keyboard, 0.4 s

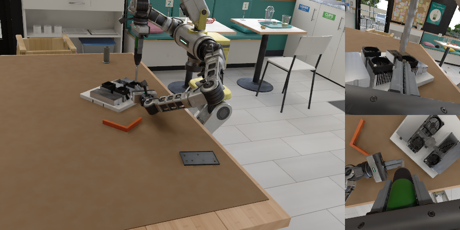R -108 514 1704, -1 100 0, -39 0 92, 37. L -97 709 1699, -39 0 92, 92 0 39, 2. Base. Camera 818, 5 44 90, 99 -11 0

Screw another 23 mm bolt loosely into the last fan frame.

R> d3 f2 x37 L> z3
